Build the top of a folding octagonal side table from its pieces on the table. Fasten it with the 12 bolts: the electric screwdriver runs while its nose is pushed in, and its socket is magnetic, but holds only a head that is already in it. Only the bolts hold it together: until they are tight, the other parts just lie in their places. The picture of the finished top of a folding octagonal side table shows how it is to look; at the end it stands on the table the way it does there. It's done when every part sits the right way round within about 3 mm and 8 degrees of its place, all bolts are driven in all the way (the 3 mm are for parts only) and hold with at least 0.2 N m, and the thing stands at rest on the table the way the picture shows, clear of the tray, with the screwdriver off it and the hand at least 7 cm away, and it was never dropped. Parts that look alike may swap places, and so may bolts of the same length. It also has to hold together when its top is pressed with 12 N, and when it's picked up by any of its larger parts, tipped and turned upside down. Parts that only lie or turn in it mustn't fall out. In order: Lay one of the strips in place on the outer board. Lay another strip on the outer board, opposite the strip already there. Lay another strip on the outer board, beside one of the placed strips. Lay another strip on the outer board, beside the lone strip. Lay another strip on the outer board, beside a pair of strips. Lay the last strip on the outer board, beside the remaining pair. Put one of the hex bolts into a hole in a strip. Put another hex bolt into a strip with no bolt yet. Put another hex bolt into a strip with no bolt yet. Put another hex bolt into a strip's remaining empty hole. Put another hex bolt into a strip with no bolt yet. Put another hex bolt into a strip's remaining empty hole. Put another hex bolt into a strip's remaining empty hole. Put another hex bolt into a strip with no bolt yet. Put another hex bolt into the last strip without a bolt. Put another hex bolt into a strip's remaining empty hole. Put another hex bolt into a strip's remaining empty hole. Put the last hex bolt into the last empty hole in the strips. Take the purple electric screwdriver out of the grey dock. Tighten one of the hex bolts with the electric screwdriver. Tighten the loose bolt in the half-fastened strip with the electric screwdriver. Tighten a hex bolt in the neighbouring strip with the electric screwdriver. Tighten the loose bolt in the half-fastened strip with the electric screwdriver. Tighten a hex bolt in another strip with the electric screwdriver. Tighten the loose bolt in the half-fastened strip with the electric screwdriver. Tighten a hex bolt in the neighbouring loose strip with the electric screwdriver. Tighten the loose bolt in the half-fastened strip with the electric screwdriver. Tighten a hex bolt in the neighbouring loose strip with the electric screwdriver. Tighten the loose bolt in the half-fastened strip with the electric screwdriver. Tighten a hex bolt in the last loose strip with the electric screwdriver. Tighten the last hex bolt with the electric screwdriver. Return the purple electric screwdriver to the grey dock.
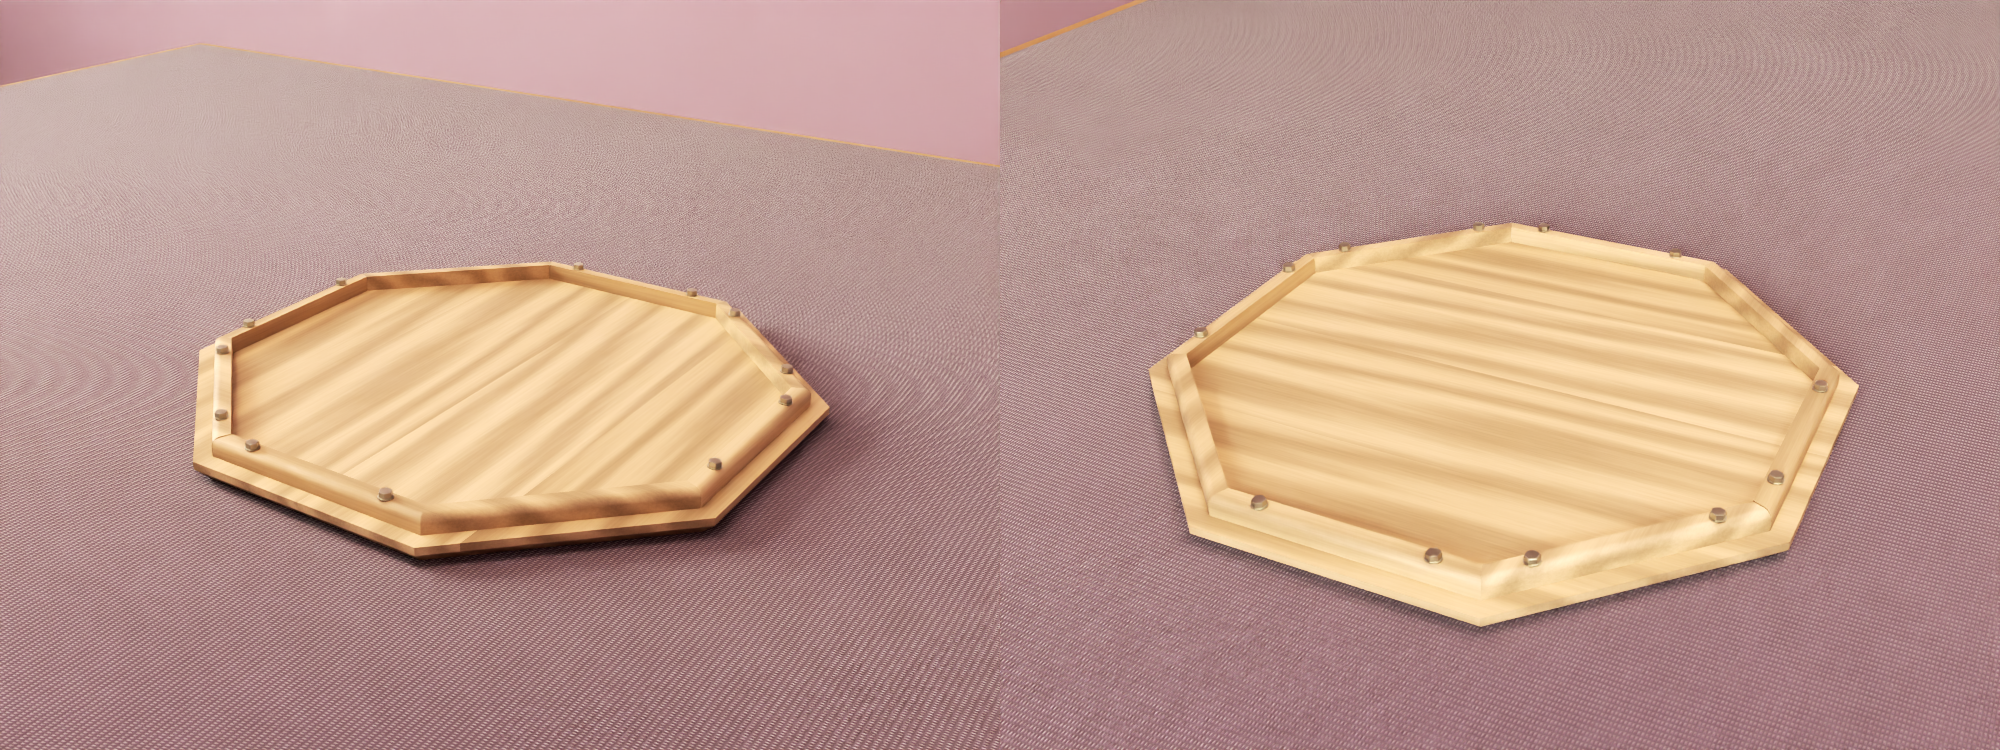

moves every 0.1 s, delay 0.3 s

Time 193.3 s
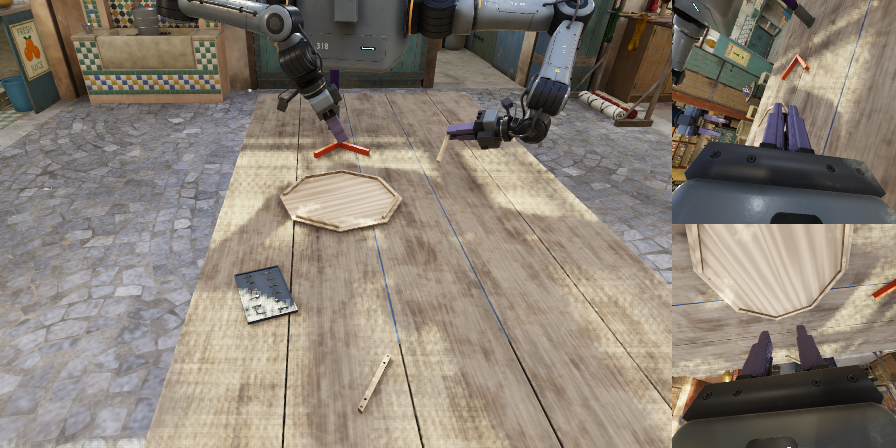C532 R509600516547588513478498597036e410525542 L579608545418526551539590517008e655538567

R521498519500484496500 L454490496511511501500
R519504518500488497500 L456492497510511501500e471519459
R516507515501491497500 L464493499508510501500
R511509510 L476496499505507500500
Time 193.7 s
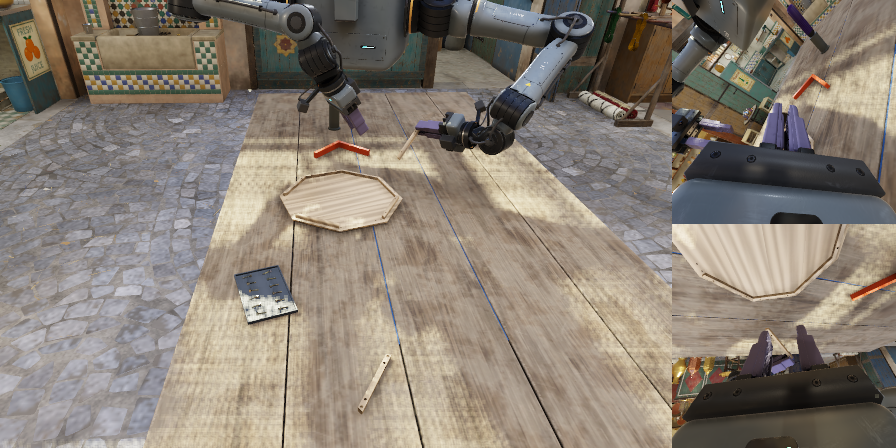C532 R520598525547584527452499588036e418524538 L557603543427511568539588527008e647547548

R506508505 L487498499503504499500
R503504502500500500500 L494499500
R501502501 L498499500501500500500
hold
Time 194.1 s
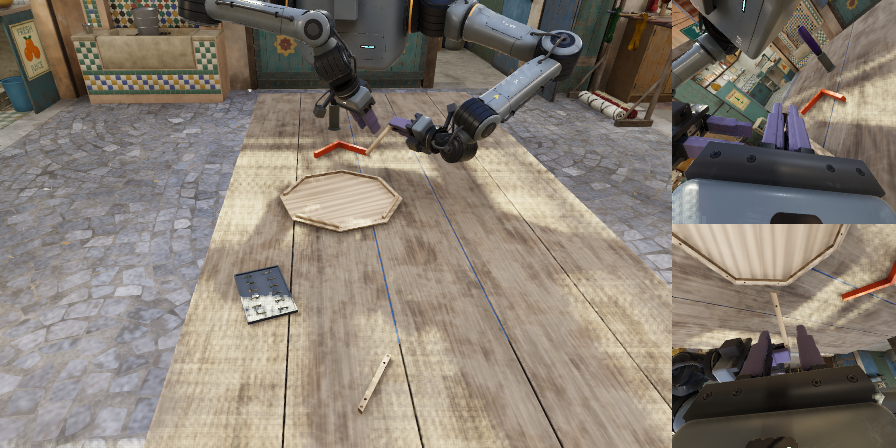C532 R526601531546582534440500580036e424526535 L541600542438501579543585532008e636554532

R500500500
hold
hold
hold
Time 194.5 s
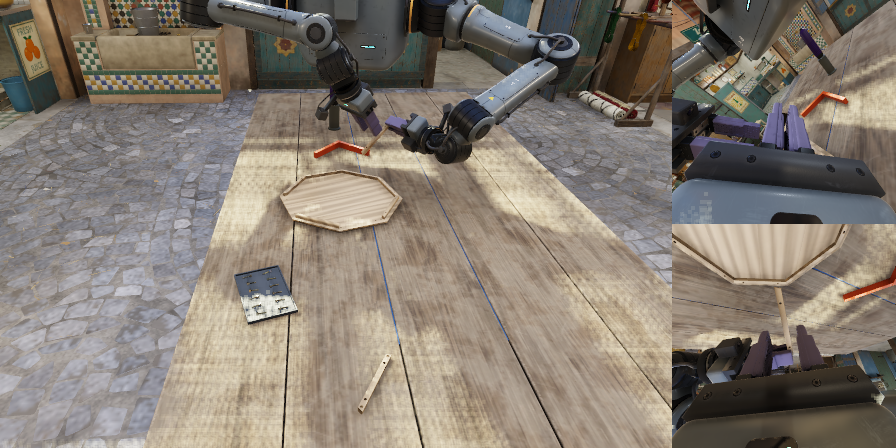C532 R527602532546582534440500580036e425527535 L540600542439500580543584533008e634555531

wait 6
R501502501
R502504502
R504508504
R506512505500500499500
R506512505
R505510505
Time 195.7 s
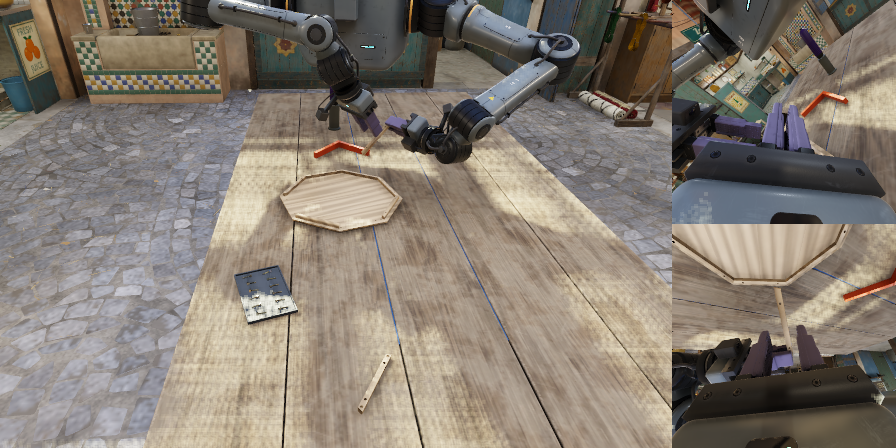C532 R528603532546582534440500580036e425527534 L540600542439500580543584533008e634555531

R503507503
R502505502
R502503501
hold
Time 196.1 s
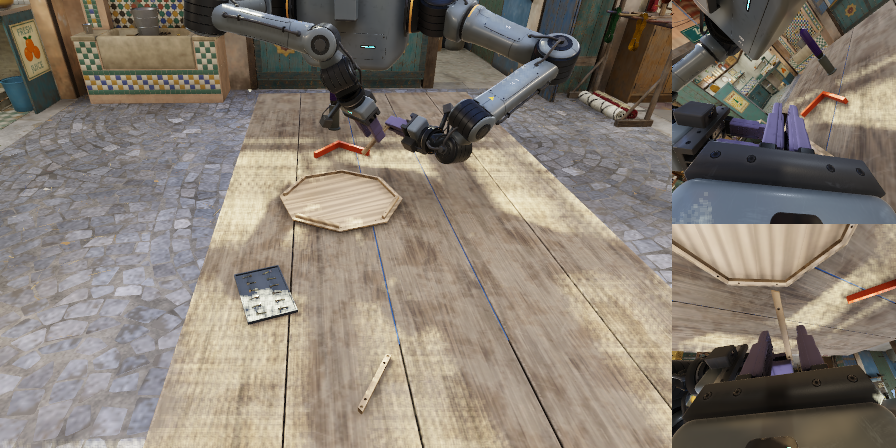C532 R530608535547582534440500580036e427531534 L540600542439500580543584533008e634555531

hold
R500500500500500500464
hold
hold
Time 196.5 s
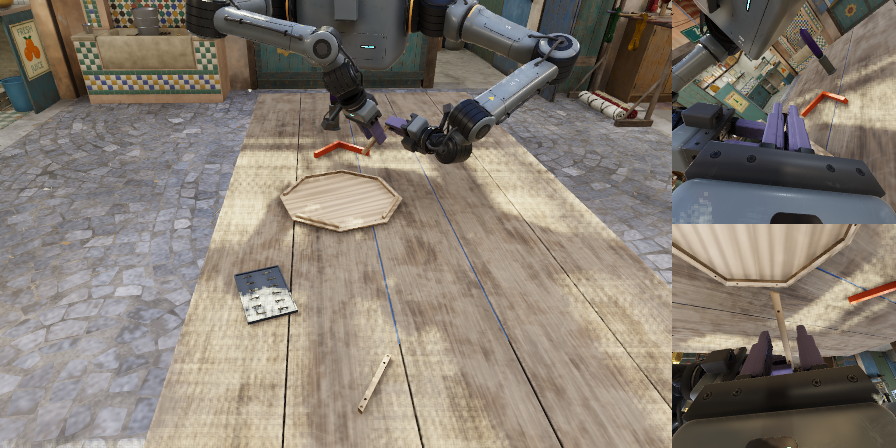C532 R531609535547582534440501580036e427532533 L540600542439500580543584533008e634555531

hold
hold
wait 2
L499500500
hold
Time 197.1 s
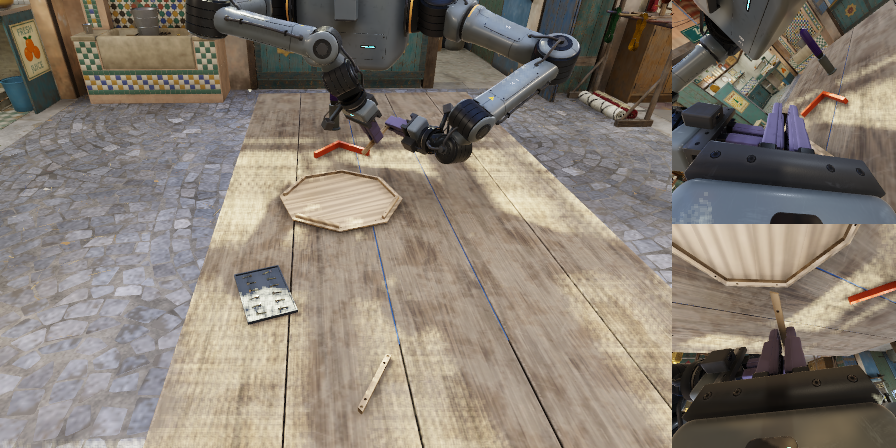C532 R531609535547582534440501580008e427532533 L540600542439500580543584533008e634555531

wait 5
L500500500500500500518
hold
R500500500
hold
hold
hold
hold
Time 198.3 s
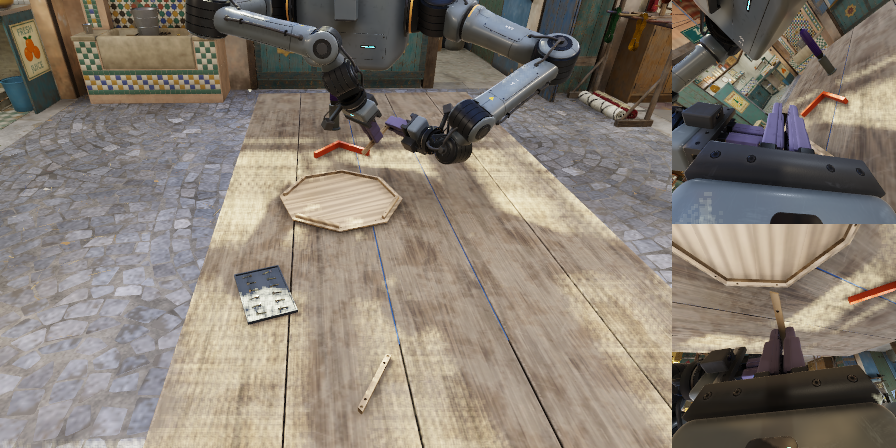C532 R531609535547582534440501580008e427532533 L540600542440500580543584533009e634555531

L503500497
L506501492
L510501486
L514500481
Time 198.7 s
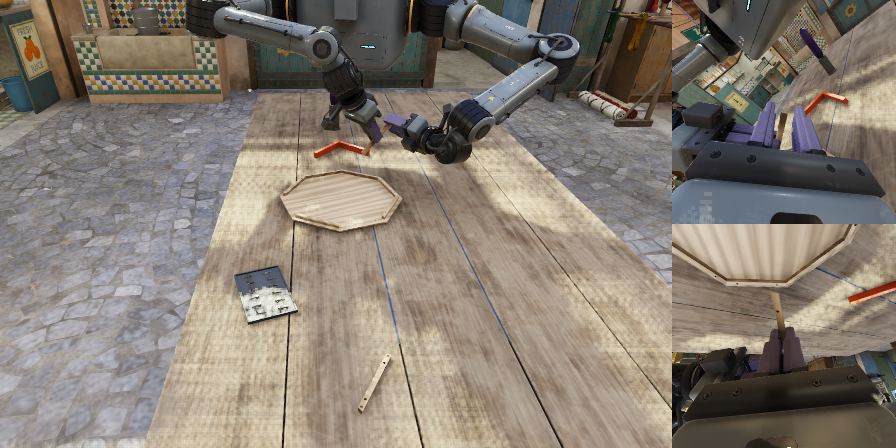C532 R531609535547582534440501580008e427532533 L540600542439500580543584533026e634555531

L512499483
L508499489
L504500495
hold
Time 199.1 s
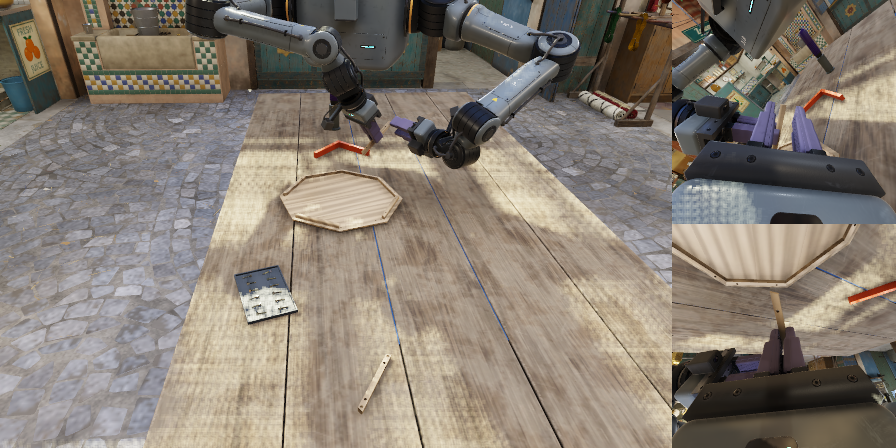C532 R531609535547582534440501580008e427532533 L544600536439500579543584533026e632553528

hold
hold
hold
hold
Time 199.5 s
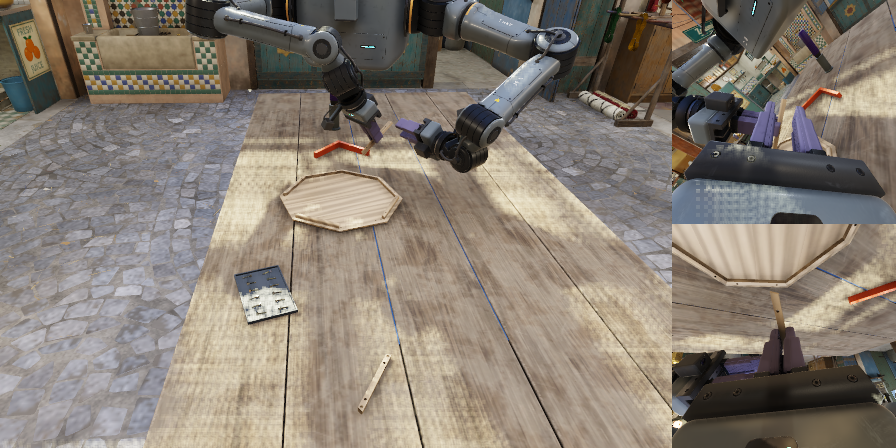C532 R531609535547582534440501580008e427532533 L546600533439500579543584533026e631551526

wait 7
R497500501500501501500
R493501502500504502500
R487503504501508503500
R480504507502512504500
R475505508502515506500
R472506507502517506500e473499512
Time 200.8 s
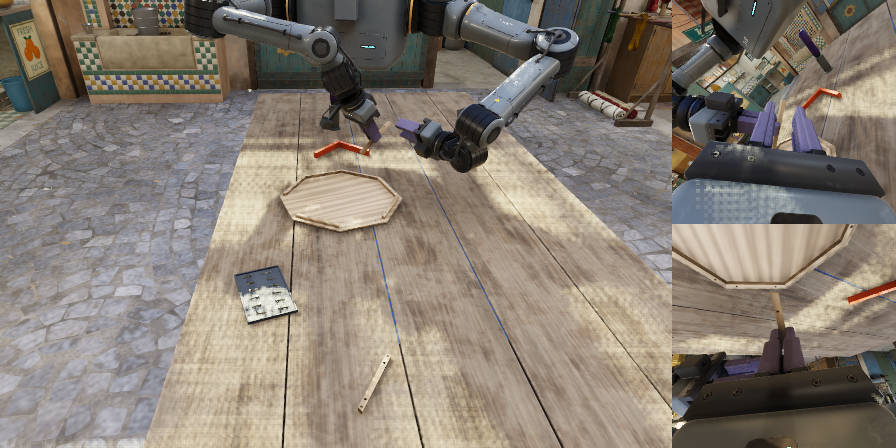C532 R529609536546582533442500582008e426532534 L546600533439500580543584533026e631551526

R471506507502517506500 Le501499500
R471506507502516507500
R473507506502516507500
R474507502502517507500
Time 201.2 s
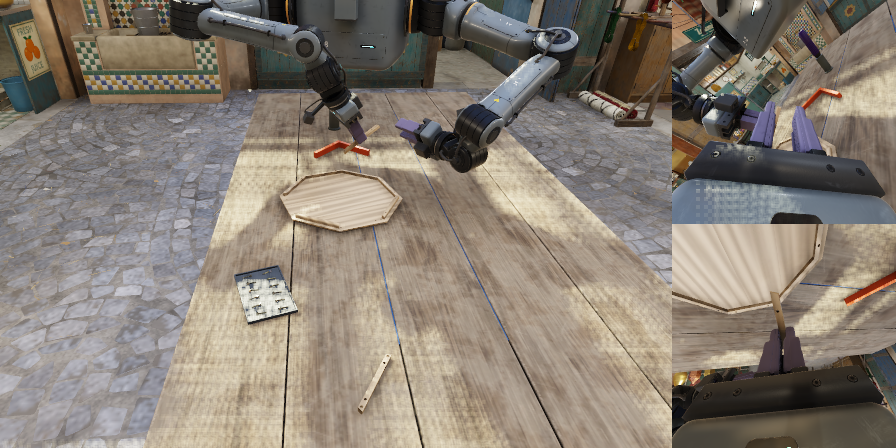C532 R519612538546585525462494592008e415533538 L546600533439500580543584533026e630551526

R475510500502517507500
R477511499502517506500e487499509
R478511498502517507500 Le499500500
R479510495502517507500
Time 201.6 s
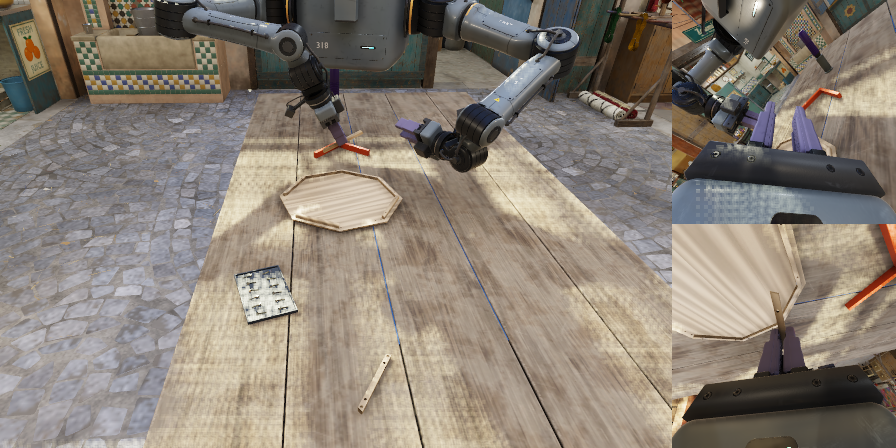C532 R506615540542589516489488599008e405534544 L546600533439500580543584533026e631551526

R480510493502517506500
R481509490502516506500e496497504
R481511488502516507500 Le500500500
R482510485502517507500
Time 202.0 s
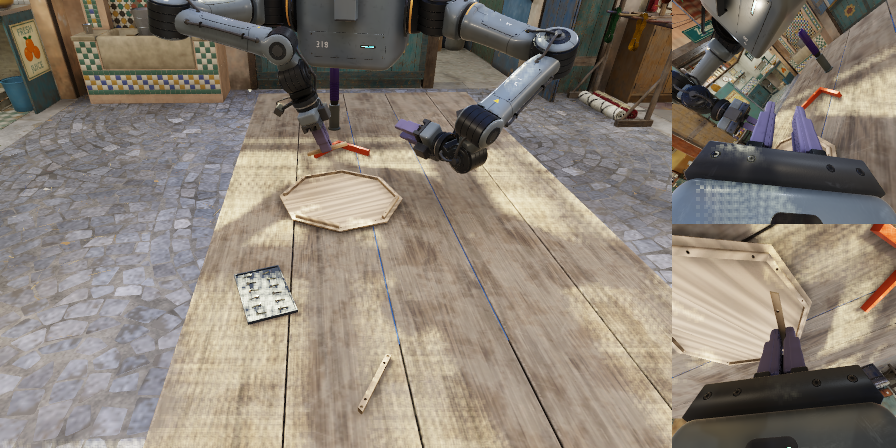C532 R496620539536593508516485598008e400535548 L546600533439500580543584533026e631551526

R484510483502517507500
R485511482502517507500
R487510480501517507500
R488510479501517506500
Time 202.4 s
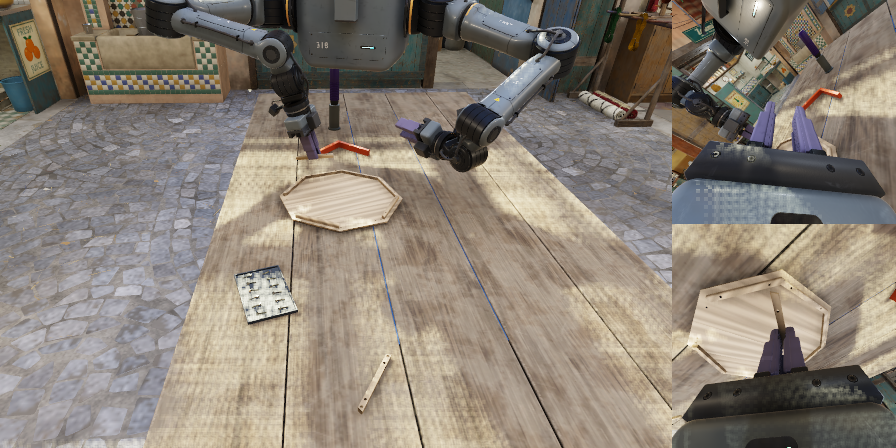C532 R488624533529596502542485589008e399534549 L546600533439500580543584533026e631551526

R489511477502517506500
R489512475502517507500
R490512474502517507500
R491511473501516507500
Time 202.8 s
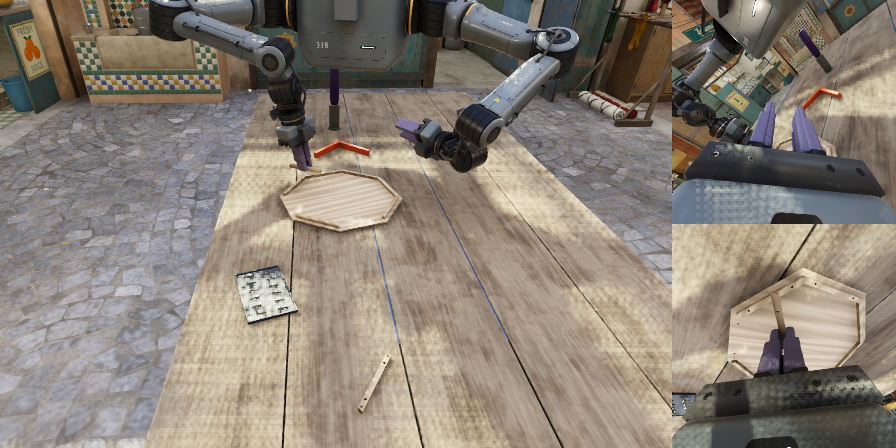C532 R481629525519598499566488574008e401536547 L546600533439500580543584533026e631551526

R490511473501516507500
R491511473501516506500e518502490
R494509479501512504500
R496507486501508503500
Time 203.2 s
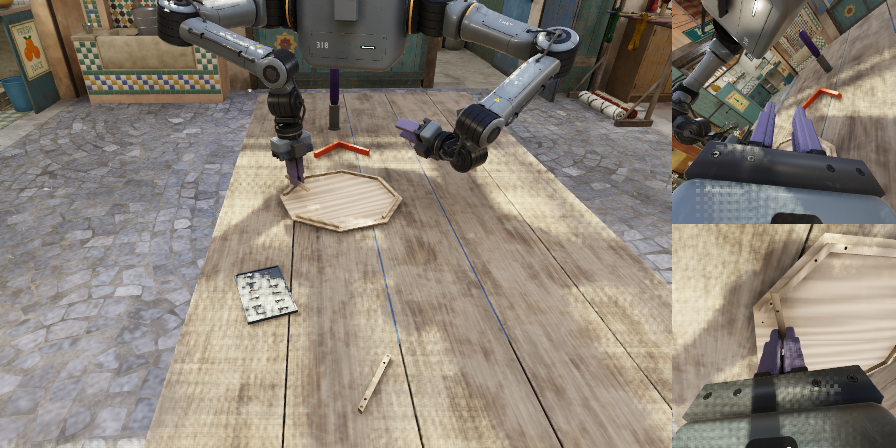C532 R476634513508600498584494555008e408538542 L546600533439500580543584533026e631551526

R498505493500505502500
R499502497
hold
hold
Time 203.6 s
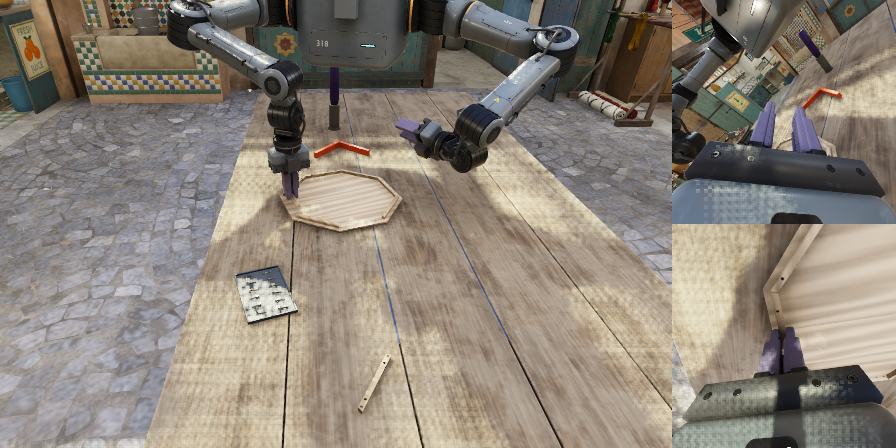C532 R473638504501600500593499538008e414539538 L546600533439500580543584533026e630550526

hold
hold
hold
hold
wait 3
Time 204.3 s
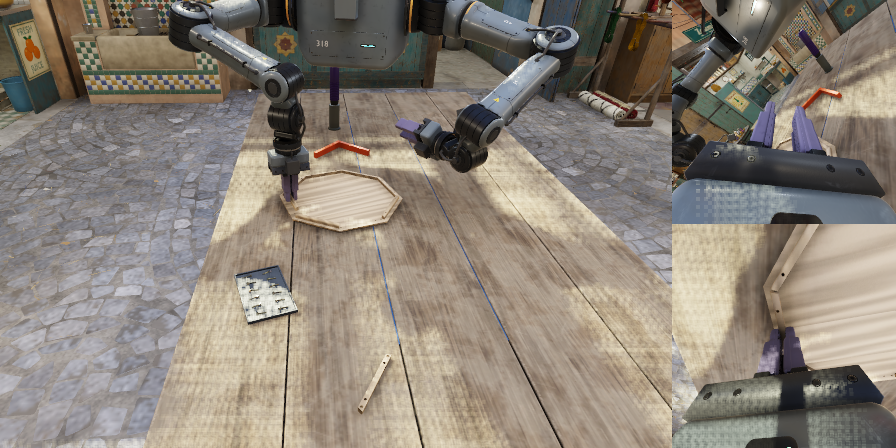C532 R473639503500600499593500536008e415539538 L546600533439500580543584533026e630550526

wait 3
R500501500
R498502500
R497504499501500500500
R497505499
R499505500
R499505500
R500504500
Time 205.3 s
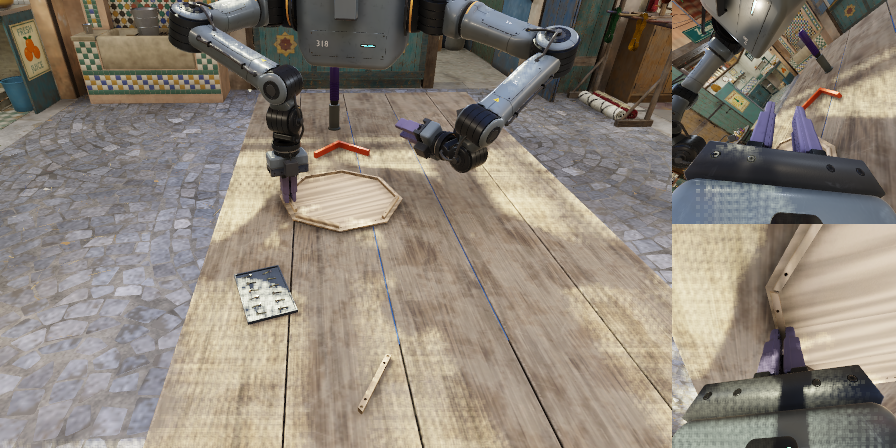C532 R472640503500600500593500536008e415540538 L546600533439500580543584533026e630550526

R501503500
R502502500
R502502501
R501502501
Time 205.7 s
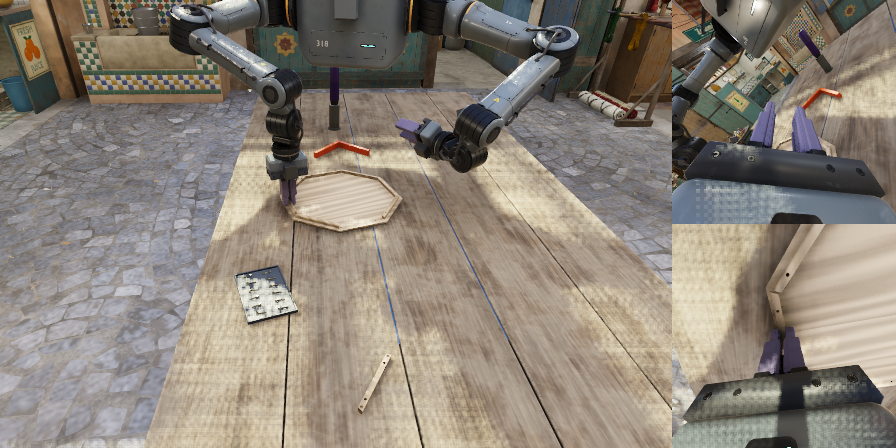C532 R472642503500600500593500536008e415541538 L546600533439500580543584533026e630550526

R501503501
R500503501
R500503500
R500503501
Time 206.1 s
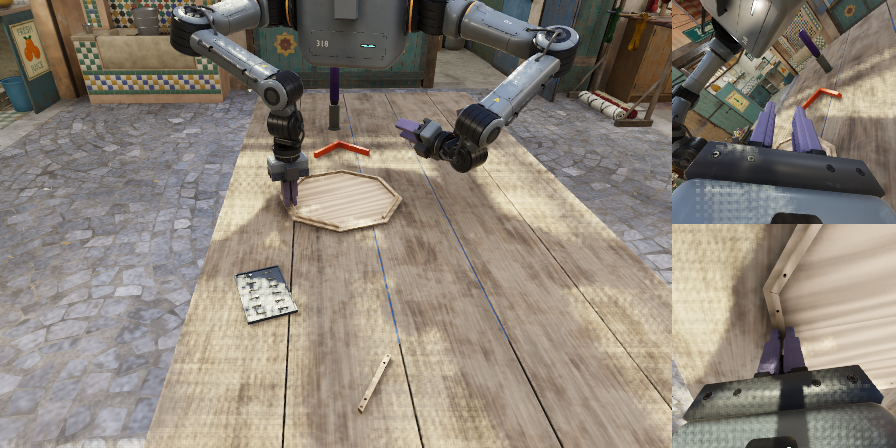C532 R472643503500600500593500536008e415542538 L546600533439500580543584533026e630550526

R500504501
R500505501
R500500501
hold
hold
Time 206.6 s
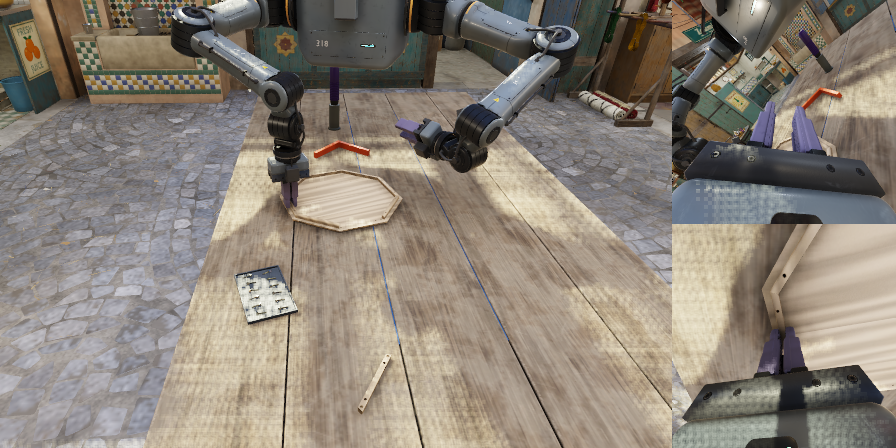C532 R473644503500600500593500536008e416542538 L546600533439500580543584533026e630550526

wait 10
R500500500500500500518
hold
hold
hold
hold
hold
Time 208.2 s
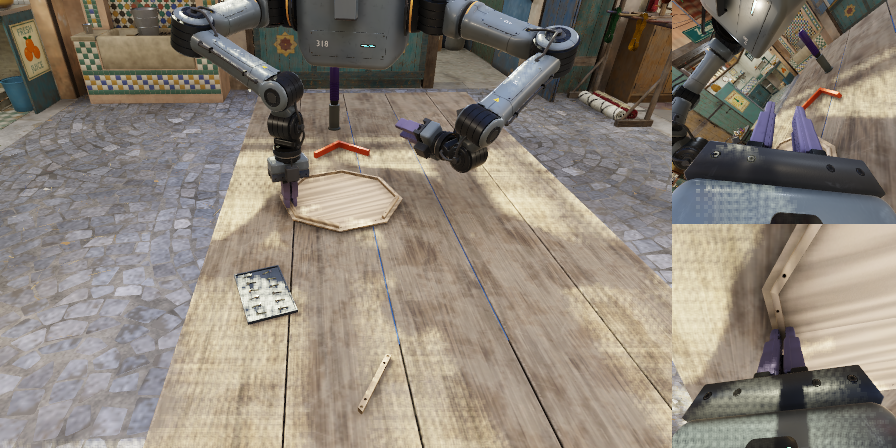C532 R473644503500600500593500536008e415542538 L546600533439500580543584533026e630550526

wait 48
R500497500
R500492500
R497486500499500500500
R493481500497500500500
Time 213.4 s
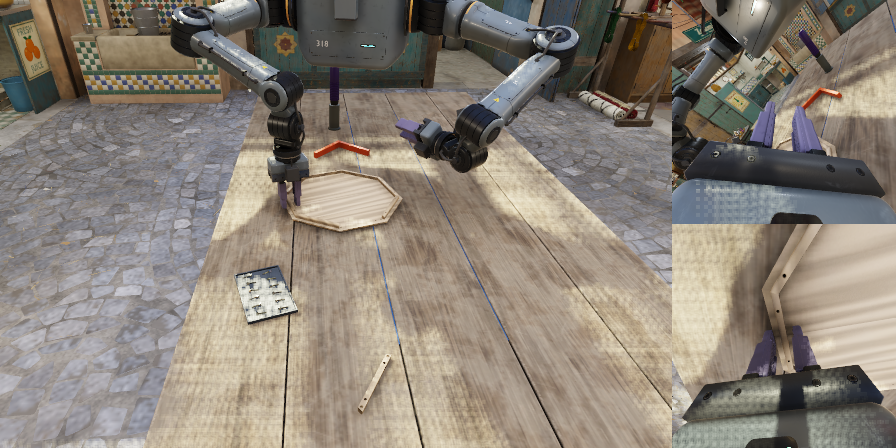C532 R473644503500600500593500536026e415542538 L546600533439500580543584533026e630550526

R484478501493500501500
R476477502490500502500
R469477502487500502500
R464477501484500502500e463484528
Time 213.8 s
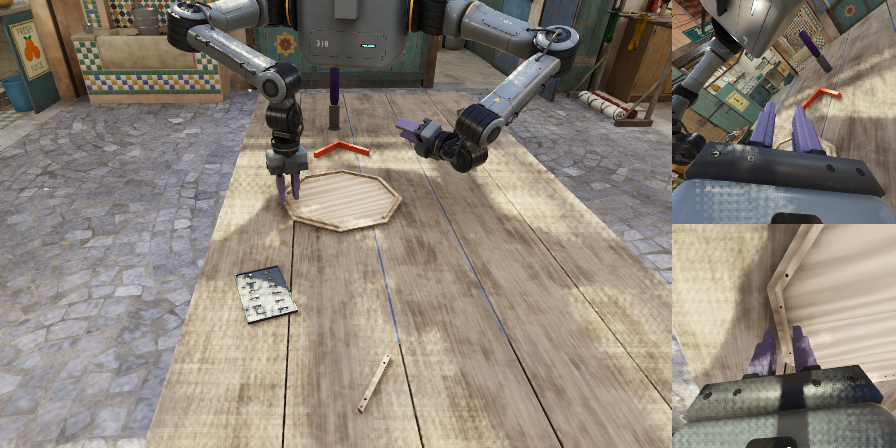C532 R471638503500600498593501536026e413539539 L546600533439500580543584533026e630550526

R463478502484500502500
R464478503484500502500
R467479503485500502500
R471481503486500502500
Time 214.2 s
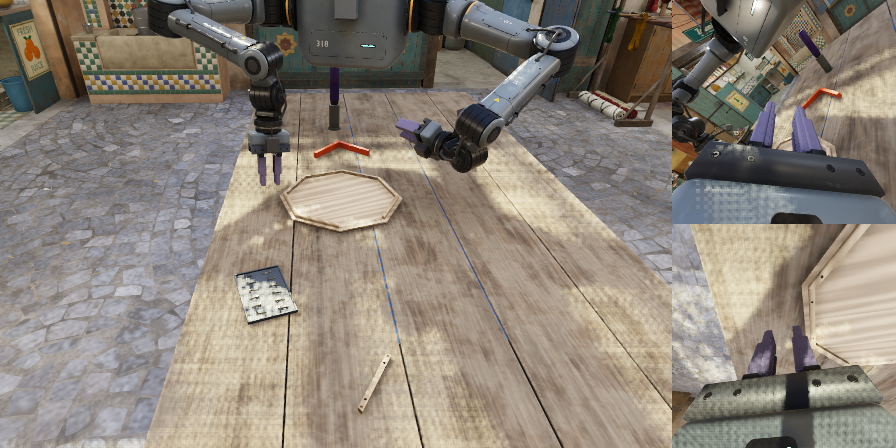C532 R458627503497597478593511535026e398532549 L546600533439500580543584533026e630550526

R479487502490500502500
R488493501494500501500
R494496499
R497498499499500500500
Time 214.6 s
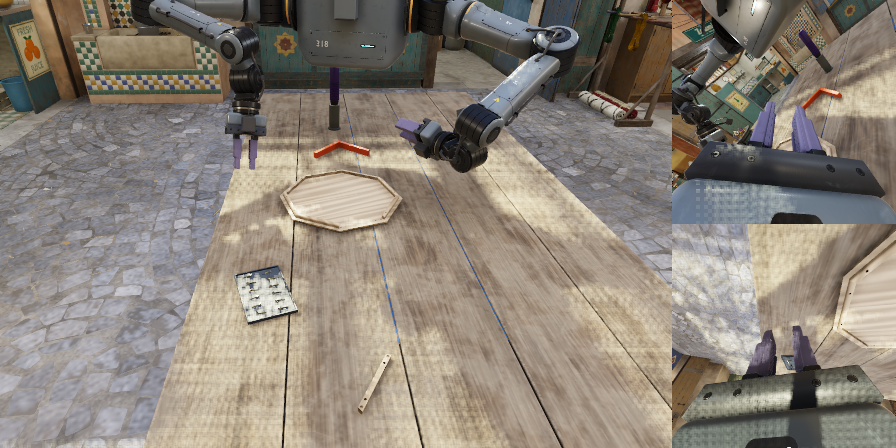C532 R443618504495589456593521531026e384530565 L546600533439500580543584533026e630550526

R498499500
hold
hold
hold
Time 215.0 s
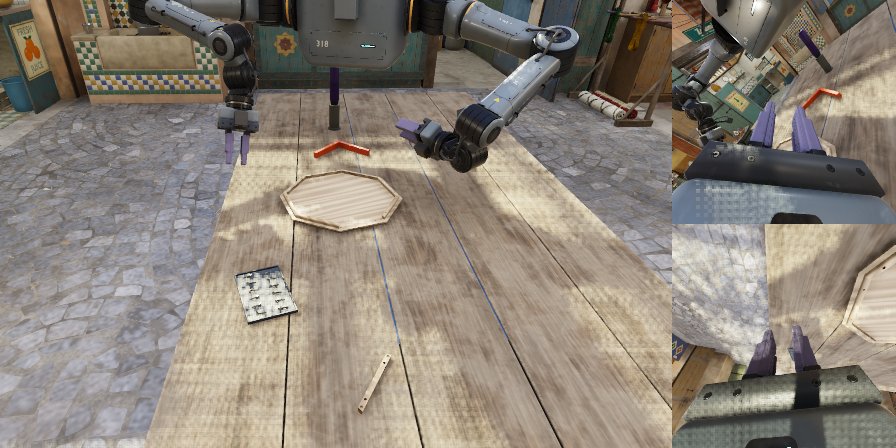C532 R439615504494587451592524530026e380530570 L546600533439500580543584533026e630550526

hold
B500500499
B502499489
B504499472
B506498455
B508497447
